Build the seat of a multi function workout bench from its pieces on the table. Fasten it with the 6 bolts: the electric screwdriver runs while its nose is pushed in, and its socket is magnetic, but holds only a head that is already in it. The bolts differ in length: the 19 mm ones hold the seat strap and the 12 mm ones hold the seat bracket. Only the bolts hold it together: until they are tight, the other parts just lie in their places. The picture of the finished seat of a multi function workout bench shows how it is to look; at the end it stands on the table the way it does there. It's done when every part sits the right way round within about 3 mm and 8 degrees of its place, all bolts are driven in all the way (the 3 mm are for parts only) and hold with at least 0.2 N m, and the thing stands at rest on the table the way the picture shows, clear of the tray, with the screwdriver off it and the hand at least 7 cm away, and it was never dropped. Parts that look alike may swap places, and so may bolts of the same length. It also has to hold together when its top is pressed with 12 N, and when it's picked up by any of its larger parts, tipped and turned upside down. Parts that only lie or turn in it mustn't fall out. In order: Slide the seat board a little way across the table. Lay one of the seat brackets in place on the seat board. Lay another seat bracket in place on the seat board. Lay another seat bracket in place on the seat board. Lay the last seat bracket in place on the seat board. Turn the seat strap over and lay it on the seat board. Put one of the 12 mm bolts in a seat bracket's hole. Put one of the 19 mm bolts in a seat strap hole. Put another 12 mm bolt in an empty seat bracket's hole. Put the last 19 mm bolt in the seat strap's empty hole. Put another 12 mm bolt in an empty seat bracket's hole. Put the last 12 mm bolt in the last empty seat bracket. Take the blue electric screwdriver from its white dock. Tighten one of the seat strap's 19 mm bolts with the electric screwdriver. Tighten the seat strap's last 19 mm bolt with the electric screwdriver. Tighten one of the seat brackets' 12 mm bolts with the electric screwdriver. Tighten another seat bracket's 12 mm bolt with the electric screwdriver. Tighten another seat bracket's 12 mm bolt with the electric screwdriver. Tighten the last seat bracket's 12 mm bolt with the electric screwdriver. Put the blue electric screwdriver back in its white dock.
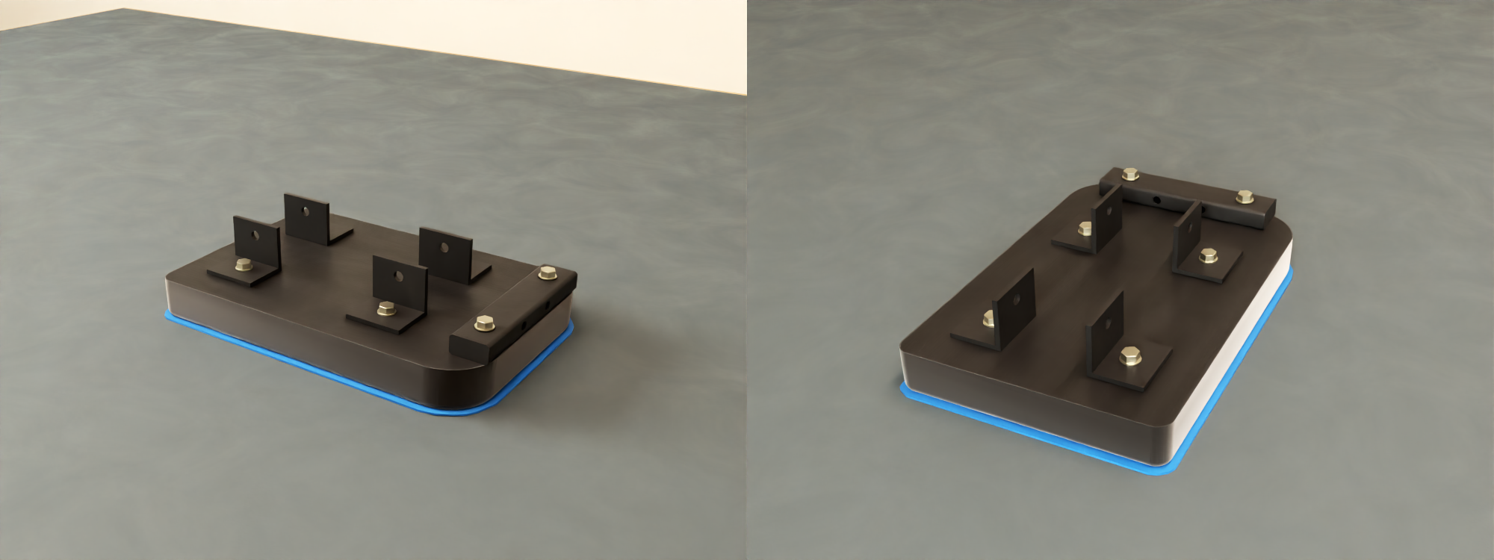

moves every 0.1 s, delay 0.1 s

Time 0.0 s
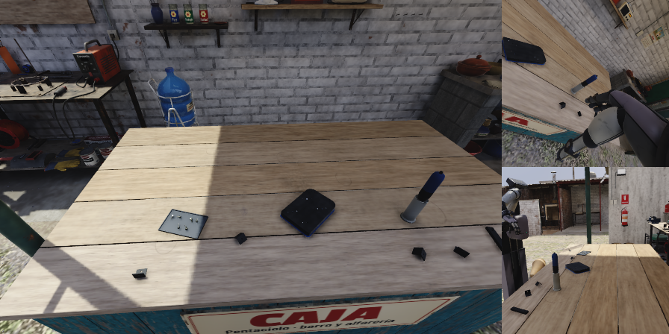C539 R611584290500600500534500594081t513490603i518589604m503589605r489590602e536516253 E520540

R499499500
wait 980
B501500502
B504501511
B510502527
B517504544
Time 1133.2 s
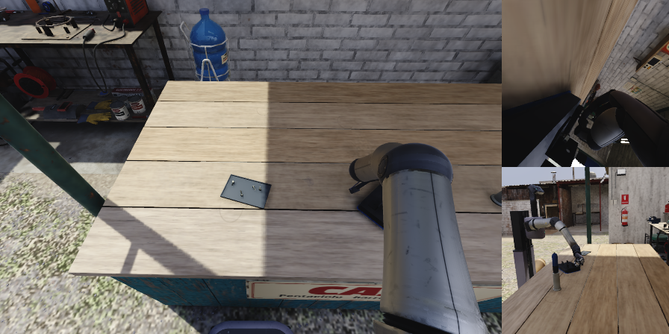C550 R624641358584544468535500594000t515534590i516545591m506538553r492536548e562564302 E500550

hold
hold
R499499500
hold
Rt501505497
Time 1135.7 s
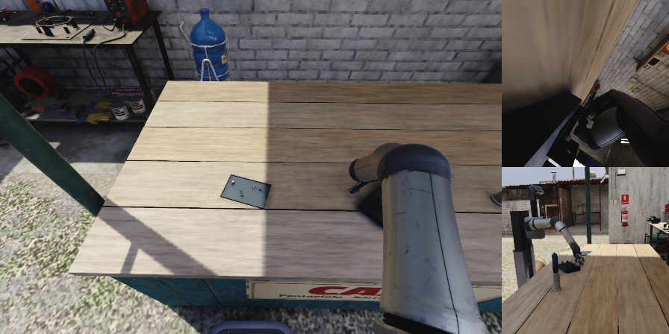C550 R624641358584544468535500594000t515534590i516545591m506538553r492536548e562564302 E500550

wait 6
Ri501497499
hold
hold
hold
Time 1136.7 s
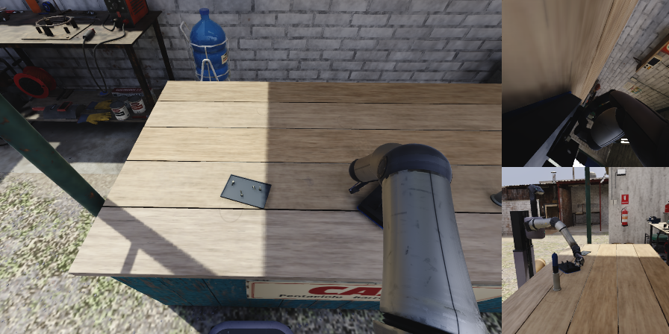C550 R624641358584544468535500594000t515534590i516545591m506538553r492536548e562564302 E500550

hold
hold
hold
hold
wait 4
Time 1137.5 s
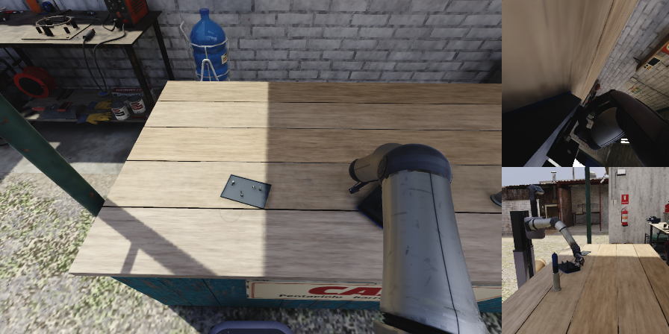C550 R624641358584544468535500594000t515534590i517545591m506538553r492536548e562564302 E500550

hold
hold
hold
hold
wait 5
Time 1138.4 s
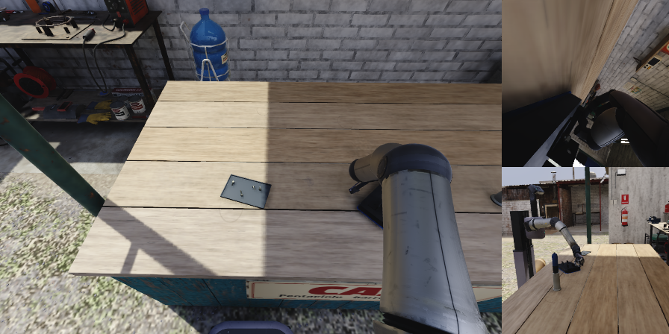C550 R624641358584544468535500594000t515534590i517545591m506538553r492536548e562564302 E500550

hold
hold
hold
hold
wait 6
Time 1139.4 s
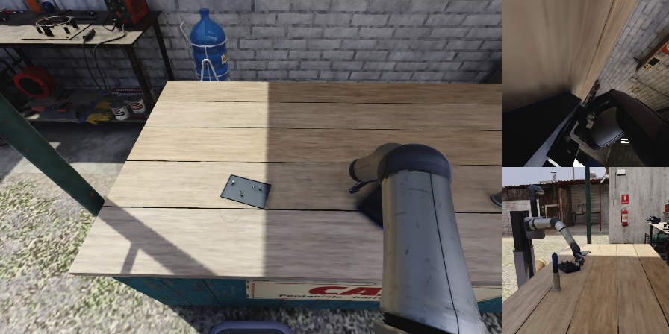C550 R624641358584544468535500594000t515534590i517545591m506538553r492536548e562564302 E500550

Rt501502498i500498499
Rt500500501i500499500
Rt500498500i500502500
Rt500497500i500503500
